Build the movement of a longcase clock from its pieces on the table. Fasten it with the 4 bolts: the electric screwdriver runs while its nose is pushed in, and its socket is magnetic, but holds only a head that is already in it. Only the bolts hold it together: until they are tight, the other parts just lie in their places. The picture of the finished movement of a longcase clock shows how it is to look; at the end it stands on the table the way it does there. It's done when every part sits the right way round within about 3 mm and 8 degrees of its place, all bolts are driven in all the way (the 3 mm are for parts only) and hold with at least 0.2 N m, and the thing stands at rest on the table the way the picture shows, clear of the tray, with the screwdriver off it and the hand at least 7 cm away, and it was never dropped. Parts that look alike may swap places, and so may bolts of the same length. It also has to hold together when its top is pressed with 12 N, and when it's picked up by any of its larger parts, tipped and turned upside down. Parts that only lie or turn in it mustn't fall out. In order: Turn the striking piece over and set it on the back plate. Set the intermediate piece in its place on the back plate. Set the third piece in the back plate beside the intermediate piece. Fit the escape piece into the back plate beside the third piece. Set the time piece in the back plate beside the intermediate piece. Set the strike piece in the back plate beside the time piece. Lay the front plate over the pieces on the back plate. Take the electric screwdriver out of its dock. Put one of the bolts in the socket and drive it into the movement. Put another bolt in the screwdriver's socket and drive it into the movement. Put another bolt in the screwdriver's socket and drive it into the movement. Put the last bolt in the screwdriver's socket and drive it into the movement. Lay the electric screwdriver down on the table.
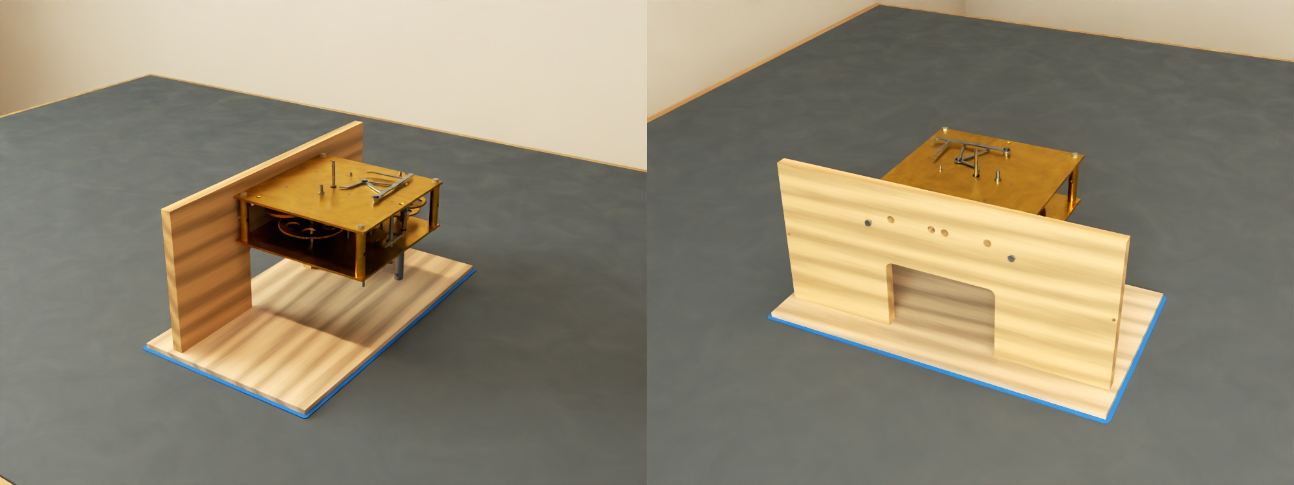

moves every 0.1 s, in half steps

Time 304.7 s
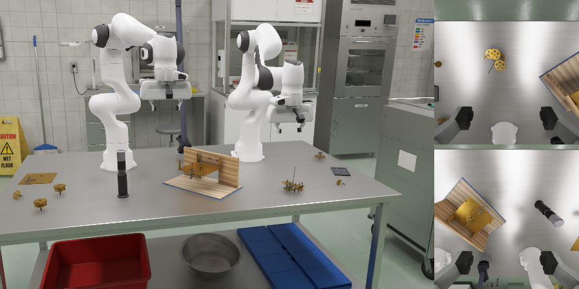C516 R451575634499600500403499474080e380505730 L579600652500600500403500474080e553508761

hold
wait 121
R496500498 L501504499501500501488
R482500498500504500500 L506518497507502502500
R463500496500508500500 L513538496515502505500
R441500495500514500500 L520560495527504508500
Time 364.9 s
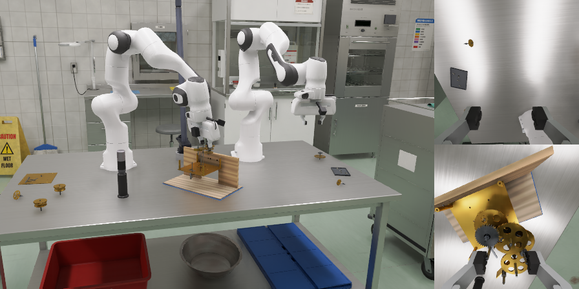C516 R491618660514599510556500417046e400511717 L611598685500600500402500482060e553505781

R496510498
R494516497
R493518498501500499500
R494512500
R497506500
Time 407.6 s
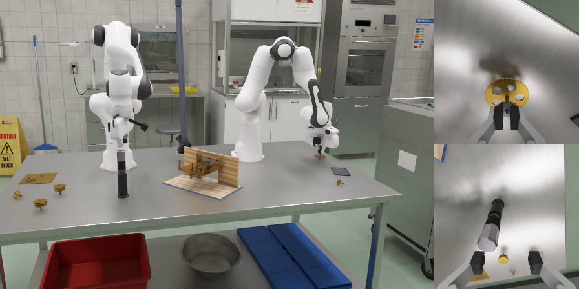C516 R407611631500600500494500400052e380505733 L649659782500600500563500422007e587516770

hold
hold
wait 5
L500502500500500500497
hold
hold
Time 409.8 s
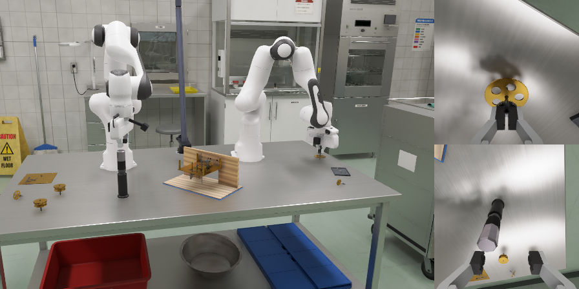C516 R407611631500600500494500400052e380505733 L649659782500600500563500422003e587516770

L499488501
L500476500
L501466499
L501464499
L500470500
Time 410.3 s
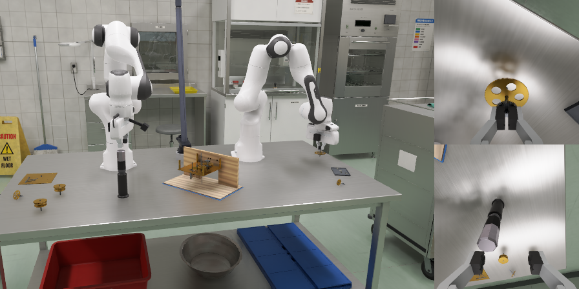C516 R408611631500600500494500400052e380505733 L649653782500600500563500423003e581512772

L500480500
hold
hold
L500500500
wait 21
L497492497
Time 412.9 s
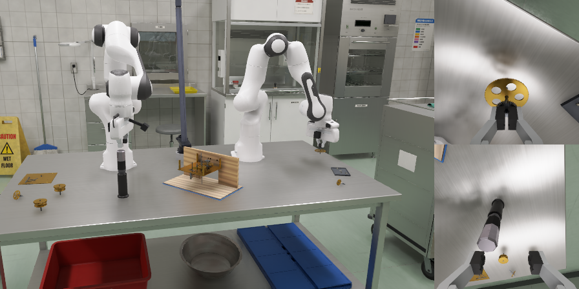C516 R408611631500600500494500400052e380505733 L649651782500600499563500422003e578511774

L495478491
L494456481500502500500
L490434474500504500500
L486416464500506500500
L480406458499508501500
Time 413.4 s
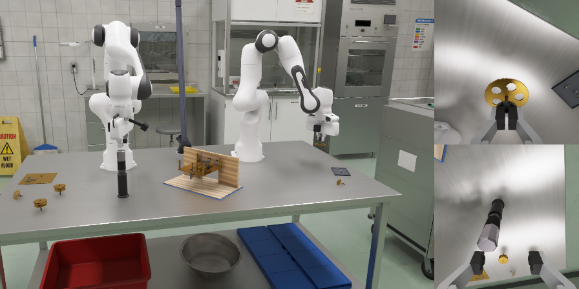C516 R407611631500600500494500400052e380505733 L647638776500600500561500421003e564507785

L476406451499510501500
L475410444497510500500
L470420432500510500500
L466428425500512500500
L462436418499514501500
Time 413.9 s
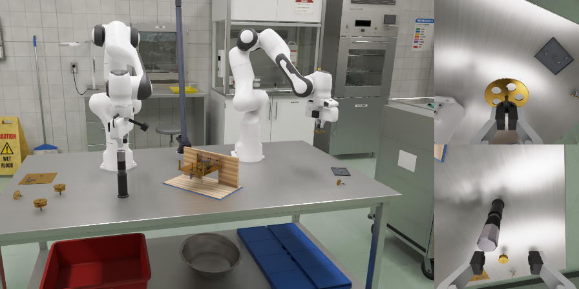C516 R408611631500600500494500400052e380505733 L639617761501600500554499416003e543507798

L459444412499516501500
L455452408499516501500
L452460408499516501500
L449466411499516501500
L446472410499518501500
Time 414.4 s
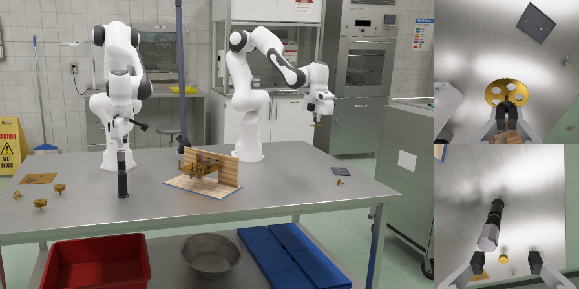C516 R408611631500600500494500400052e380505733 L628605739501600500543499410003e537508802

L441476410497518500500
L437480409497518500500
L432484413499518501500
L426486418499518501500
L421490424499518501500
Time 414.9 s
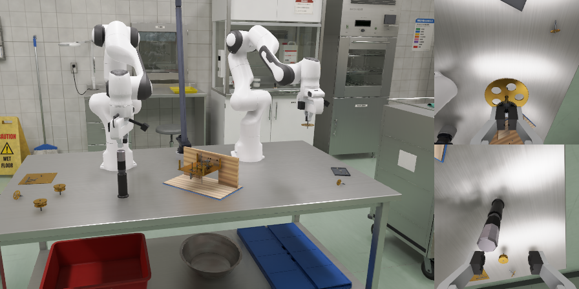C516 R408611631500600500494500400052e380505733 L611600717502600499528498404003e537509803

L416492428500518500500
L412496435500518500500
L407498439499520501500
L404500444499520501500
L401502450499518501500
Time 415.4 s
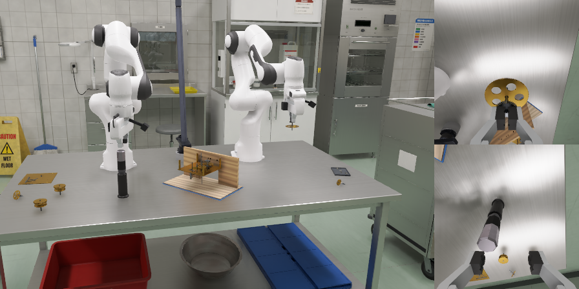C516 R408611631500600500494500400052e380505733 L589598700503600498512498401003e537508803

L398502458500518500500
L394504465500518500500
L392504472499518501500
L392506478499516501500
L392508484499516501500
